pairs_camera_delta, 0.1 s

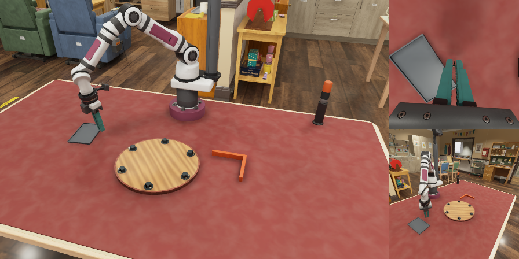R -385 -8 1260, 10 76 64, 72 38 -58, 6. Camera 724, 1 -84 -54

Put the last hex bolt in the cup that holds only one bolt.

position x=+16 y=-1 z=+2 rotation rx=+0.1 ry=-8.4 rz=-5.4 grip=-3
